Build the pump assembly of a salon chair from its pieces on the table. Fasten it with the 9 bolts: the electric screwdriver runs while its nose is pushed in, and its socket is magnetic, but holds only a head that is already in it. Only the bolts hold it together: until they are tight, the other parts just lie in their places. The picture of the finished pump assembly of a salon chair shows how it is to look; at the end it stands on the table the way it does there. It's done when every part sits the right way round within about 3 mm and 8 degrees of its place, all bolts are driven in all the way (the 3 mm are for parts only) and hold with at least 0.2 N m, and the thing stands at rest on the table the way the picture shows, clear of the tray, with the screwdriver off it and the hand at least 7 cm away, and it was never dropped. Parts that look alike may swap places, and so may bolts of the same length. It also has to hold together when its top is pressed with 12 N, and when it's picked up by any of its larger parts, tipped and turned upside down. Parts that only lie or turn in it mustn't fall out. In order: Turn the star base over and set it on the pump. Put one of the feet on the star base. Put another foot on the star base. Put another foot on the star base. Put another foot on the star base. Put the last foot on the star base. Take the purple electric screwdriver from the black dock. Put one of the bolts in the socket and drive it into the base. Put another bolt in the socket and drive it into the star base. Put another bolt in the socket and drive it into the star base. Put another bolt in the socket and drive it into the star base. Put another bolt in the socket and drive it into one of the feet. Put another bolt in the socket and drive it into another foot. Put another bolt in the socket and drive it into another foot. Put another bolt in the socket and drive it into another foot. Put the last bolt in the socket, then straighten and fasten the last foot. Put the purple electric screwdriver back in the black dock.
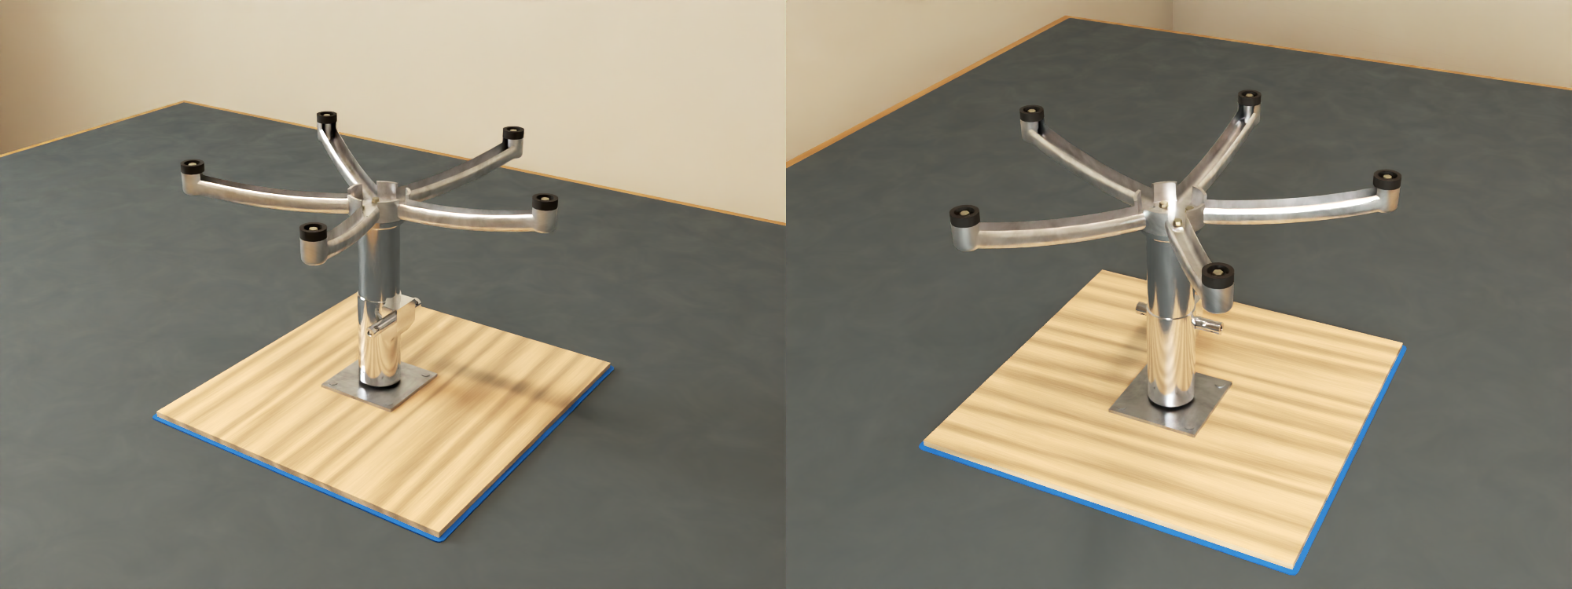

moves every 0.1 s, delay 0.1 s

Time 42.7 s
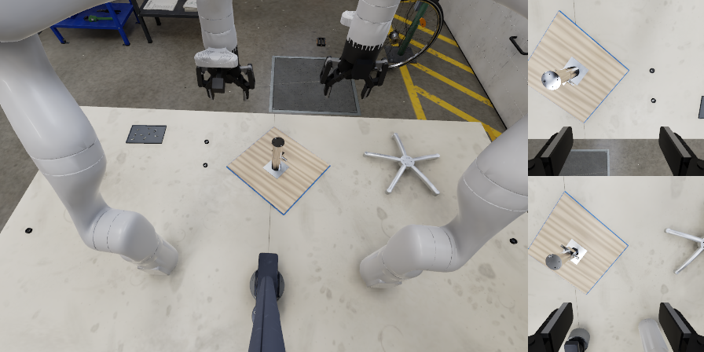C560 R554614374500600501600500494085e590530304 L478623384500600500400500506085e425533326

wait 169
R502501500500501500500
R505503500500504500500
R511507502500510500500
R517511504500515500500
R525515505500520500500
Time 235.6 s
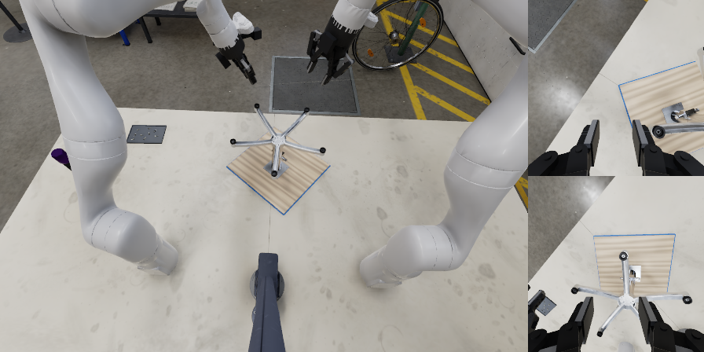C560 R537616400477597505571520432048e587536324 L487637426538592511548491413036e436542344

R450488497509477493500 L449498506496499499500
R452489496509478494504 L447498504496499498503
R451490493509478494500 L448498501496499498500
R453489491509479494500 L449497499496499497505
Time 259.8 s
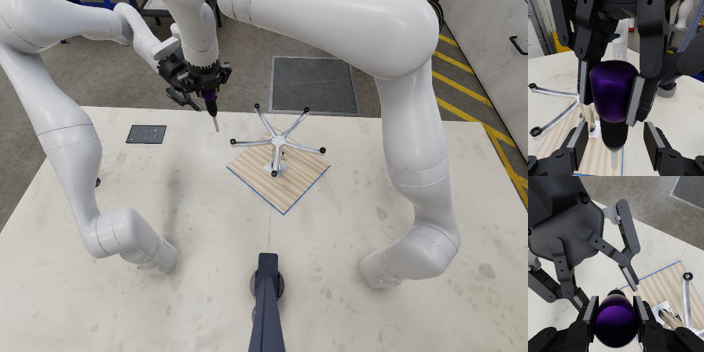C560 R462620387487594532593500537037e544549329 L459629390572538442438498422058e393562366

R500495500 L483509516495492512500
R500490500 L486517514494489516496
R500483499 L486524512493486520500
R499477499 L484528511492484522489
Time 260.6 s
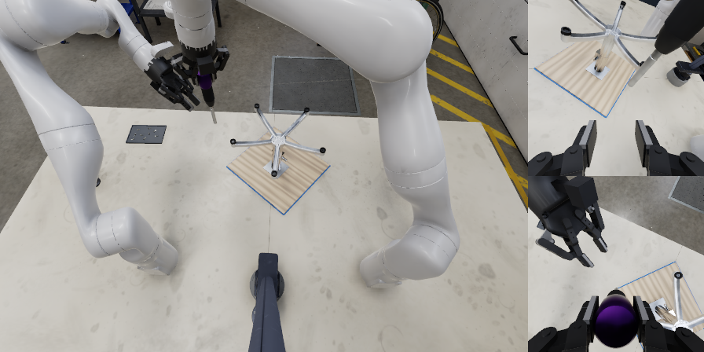C560 R462608386487594532593500537037e542549328 L443645401565563458480461410037e397559364

L465526510495480522500
L461525510496480522492e513491494
L458524510496479521500
L456522510497479521494
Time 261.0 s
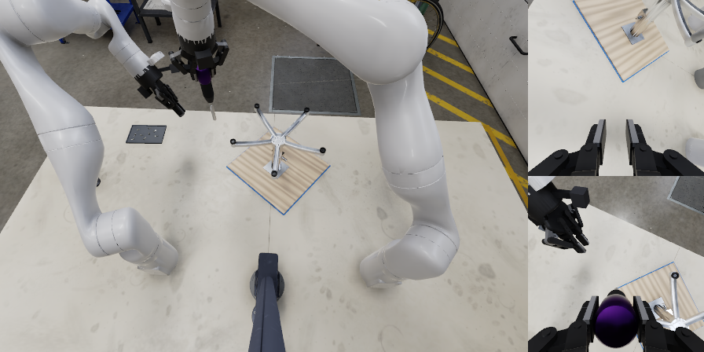C560 R462606387487594532593500537037e541550328 L428657406552580470521454414017e401555361

L453521509499478521500
L453521507500478520500
L451520507501477519500
L452520507501477518500
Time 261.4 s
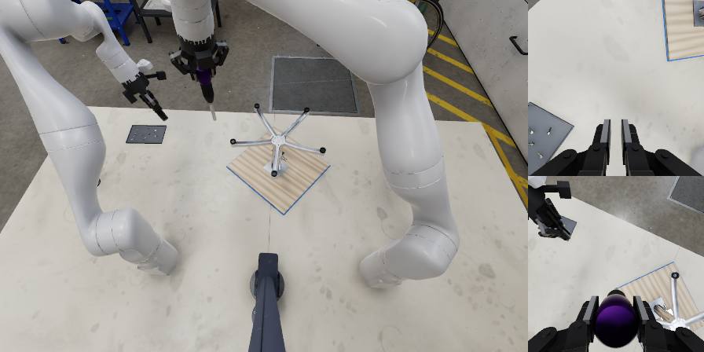C560 R462606387487594532593500537037e541550328 L408666410534592482560463429011e405553360

L453519507503477518500
L454518506504478518503e515498501
L459516504504480516503
L467513503504483513503
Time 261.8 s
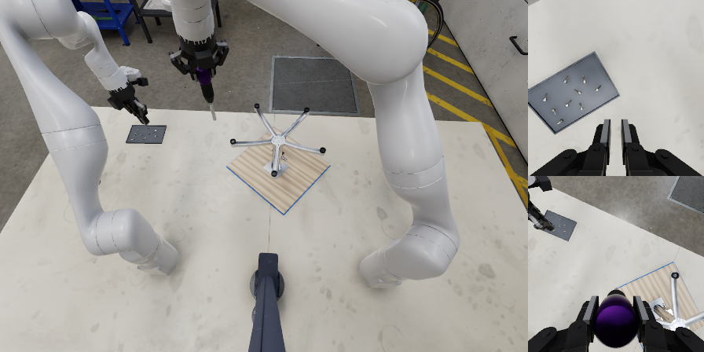C560 R462606387487594532593500537037e541550328 L387674412514599493588485454011e408552360

L477510502504488509494
L487507501503493506500
L495504500
hold
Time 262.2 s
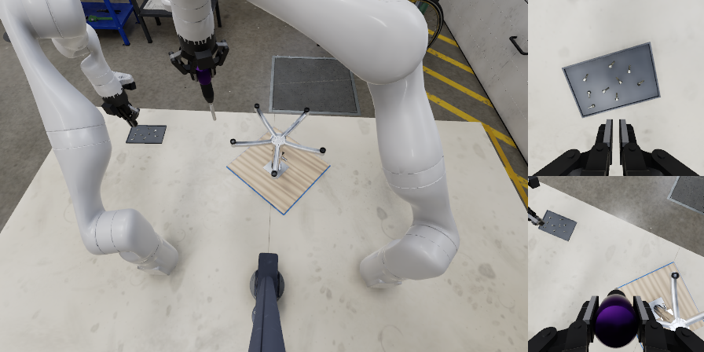C560 R462606387487594532593500537037e541550328 L376678413501600500596499472008e411553360

hold
hold
hold
hold
hold
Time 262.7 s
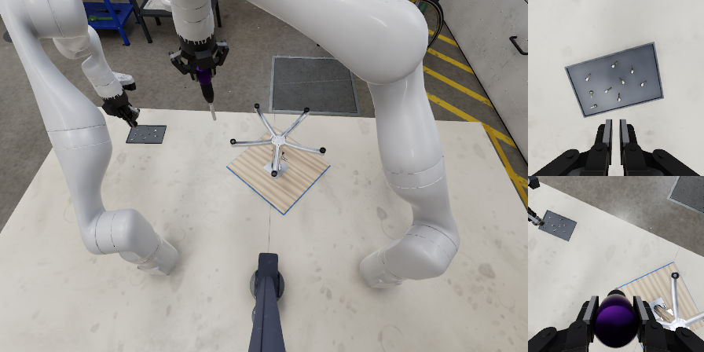C560 R462606387487594532593500537037e541550328 L376678413500600500596500472007e412553360

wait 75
L500500500500498500500
L500501501500495500500
L501502501500491500500
L501503501500486500500
L501504502500480500500
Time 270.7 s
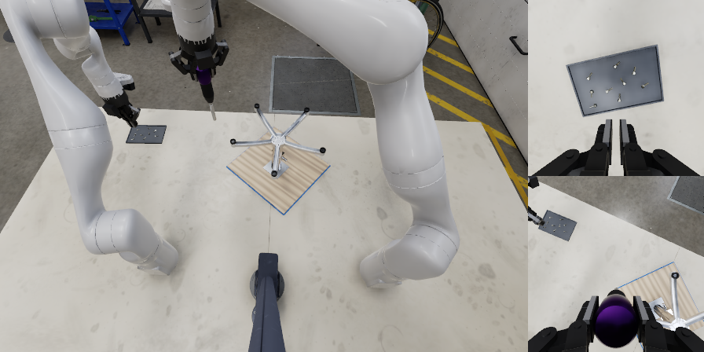C560 R462606387487594532593500537037e541550328 L376679413500600500598500479007e412553361

L500505503500475500500
L501506504500472500500
L500506503500471500500
L502507503500471500500e513510511
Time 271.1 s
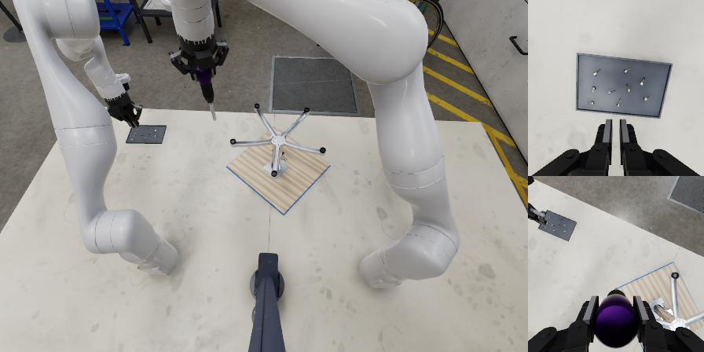C560 R462606387487594532593500537037e541550328 L376681414500600500599500515007e416555364

L500506504500471500500
L501506505500472500500
L500507504500472500500
L502507504500472500500
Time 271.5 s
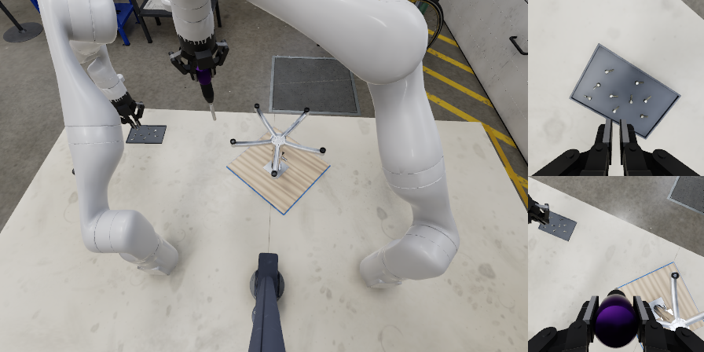C560 R462606387487594532593500537037e541550328 L377684415500600500583500555007e420559368

L500508503500471500500
L501507504500471500500
L500508503500471501500
L501508503500472500500
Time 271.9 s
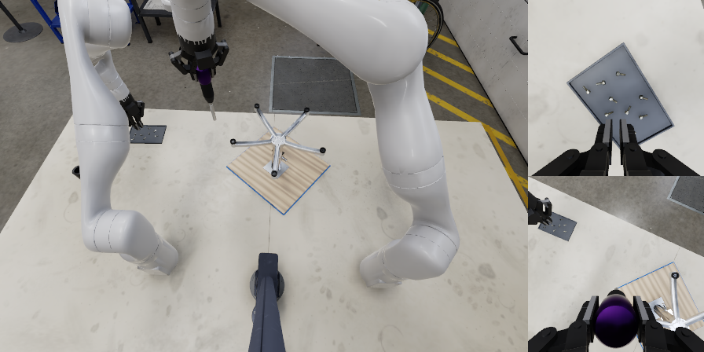C560 R462606387487594532593500537037e541550328 L378687417500600500552500585007e424564372

L501509503500472500500
L499509503500471500500e511514510
L502509502500472500500
L500509501500473500500
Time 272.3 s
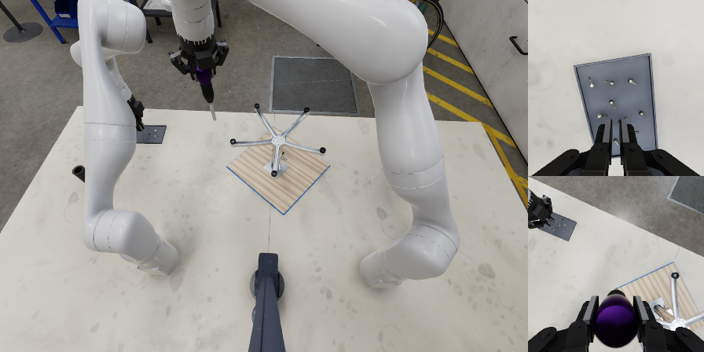C560 R462606387487594532593500537037e541550328 L379690418500600500512500599007e428569376

L500508501500476500500
L500507500500480500500
L500504501500486500500
L499503500500492500500
